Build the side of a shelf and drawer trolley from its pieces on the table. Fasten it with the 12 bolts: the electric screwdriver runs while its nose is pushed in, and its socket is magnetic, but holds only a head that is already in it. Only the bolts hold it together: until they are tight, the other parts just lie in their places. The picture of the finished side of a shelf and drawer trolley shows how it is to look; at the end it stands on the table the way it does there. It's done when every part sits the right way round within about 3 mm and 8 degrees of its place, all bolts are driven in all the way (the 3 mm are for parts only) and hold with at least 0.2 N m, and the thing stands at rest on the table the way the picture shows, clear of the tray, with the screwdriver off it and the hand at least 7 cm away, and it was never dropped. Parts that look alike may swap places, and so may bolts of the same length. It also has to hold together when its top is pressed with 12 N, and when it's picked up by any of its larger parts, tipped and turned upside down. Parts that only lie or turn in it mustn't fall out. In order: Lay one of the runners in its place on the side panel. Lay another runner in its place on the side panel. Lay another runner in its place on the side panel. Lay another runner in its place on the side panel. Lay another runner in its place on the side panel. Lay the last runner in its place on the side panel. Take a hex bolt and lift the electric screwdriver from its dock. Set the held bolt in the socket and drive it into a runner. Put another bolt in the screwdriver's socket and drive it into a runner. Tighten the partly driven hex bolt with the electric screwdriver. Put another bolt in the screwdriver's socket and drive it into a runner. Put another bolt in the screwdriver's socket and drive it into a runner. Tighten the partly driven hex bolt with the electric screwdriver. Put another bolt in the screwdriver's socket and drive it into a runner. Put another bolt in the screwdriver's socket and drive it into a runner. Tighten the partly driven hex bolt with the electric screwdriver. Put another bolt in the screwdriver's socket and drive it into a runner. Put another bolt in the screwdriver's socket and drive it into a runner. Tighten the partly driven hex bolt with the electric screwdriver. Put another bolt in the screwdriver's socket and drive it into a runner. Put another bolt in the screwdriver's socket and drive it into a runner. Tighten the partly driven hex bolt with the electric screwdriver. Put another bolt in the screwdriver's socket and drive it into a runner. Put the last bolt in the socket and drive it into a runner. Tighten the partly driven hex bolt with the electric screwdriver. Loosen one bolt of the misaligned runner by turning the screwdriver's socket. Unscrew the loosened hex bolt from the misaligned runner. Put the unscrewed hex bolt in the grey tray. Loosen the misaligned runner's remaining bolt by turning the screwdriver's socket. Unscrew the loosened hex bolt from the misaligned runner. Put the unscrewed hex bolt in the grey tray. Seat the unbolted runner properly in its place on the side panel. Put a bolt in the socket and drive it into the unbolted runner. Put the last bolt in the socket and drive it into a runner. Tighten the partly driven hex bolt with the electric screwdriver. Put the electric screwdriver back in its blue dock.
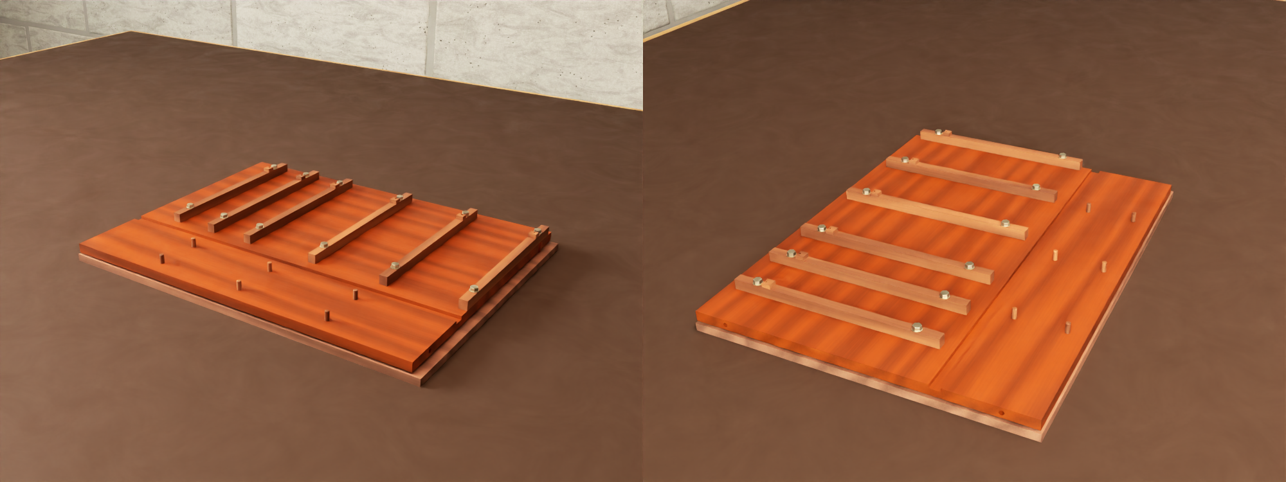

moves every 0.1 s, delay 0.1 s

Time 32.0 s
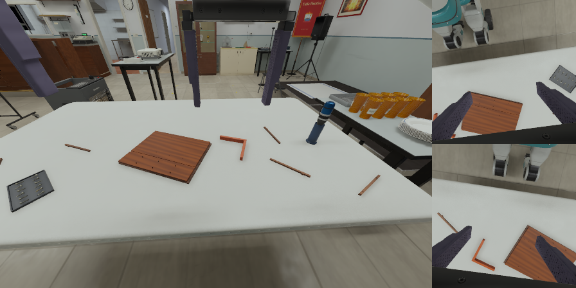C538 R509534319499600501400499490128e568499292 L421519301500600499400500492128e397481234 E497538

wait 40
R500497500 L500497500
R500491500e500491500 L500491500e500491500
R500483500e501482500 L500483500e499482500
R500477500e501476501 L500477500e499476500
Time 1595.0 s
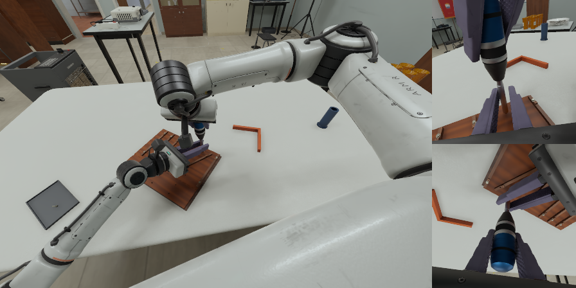C550 R486592342504583556400501506037e554529325 L487613339566533567571501429020e407600230 E480550

L499500500500517500500
L501499499500517500500
L502499498500518500500
L502499498500518500500
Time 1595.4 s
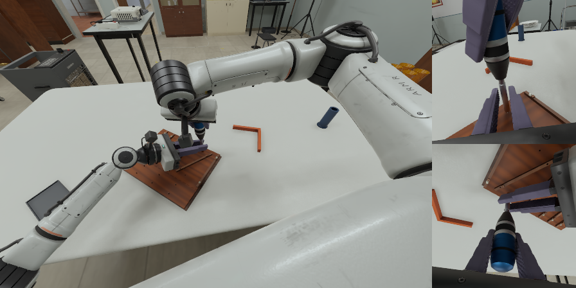C550 R486592342504583556400501506037e554529325 L486613339581534548550501414020e403593238 E480550

L502499499500518500500
L501500499500517500500
L500500498500517500500
L500500498500517500500
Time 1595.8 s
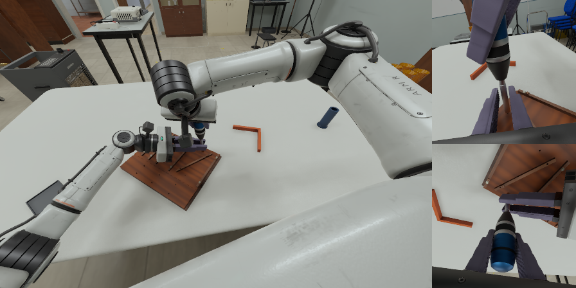C550 R486592342504583556400501506037e554529325 L486613338591533524525501403020e409590249 E480550

L501499498500517501500
L501500498500512501500
hold
L499501500
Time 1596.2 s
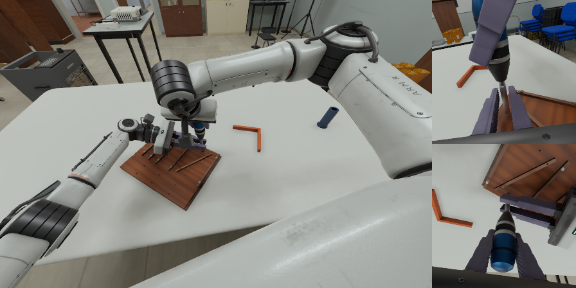C550 R486592342504583556400501506037e554529324 L486613338594533504504501400020e417582261 E480550

L499500500500500500480
hold
hold
hold
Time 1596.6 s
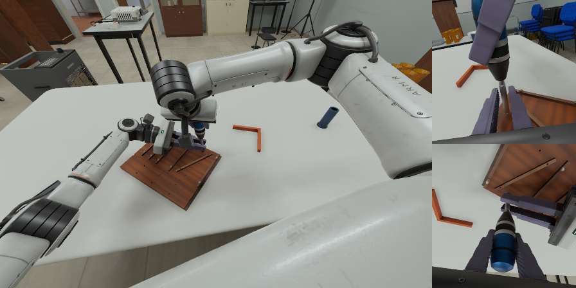C550 R486592342504583556400501506037e554529325 L486613338594533504504501400020e418582261 E480550

hold
hold
hold
hold
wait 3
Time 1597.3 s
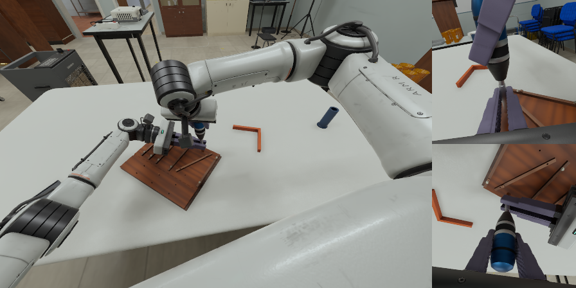C550 R486592342504583556400501506037e554529325 L486613338594533504504501400011e418582262 E480550

hold
hold
hold
hold
